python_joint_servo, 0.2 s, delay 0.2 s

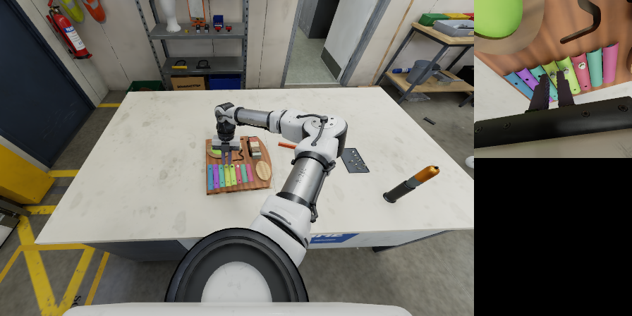R joints 40 93 -108 92 -73 82 51, 709 45 59, -31 1 -95, -5 -100 0, 13. Torso joints 656. Base. Head 0 52. Camera 245 0 681, 62 0 -79, 0 -100 0
arm.servo_j([0.692, 1.623, -1.892, 1.608, -1.271, 1.440, 0.895])
arm.gripper.move(0.013)
torso.move(0.656)
base.move(0.000, 0.000, 0.000)
head.move(-0.001, 0.907)

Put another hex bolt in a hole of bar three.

arm.servo_j([0.824, 1.728, -1.893, 1.727, -1.339, 1.396, 0.991])
head.move(-0.002, 0.907)
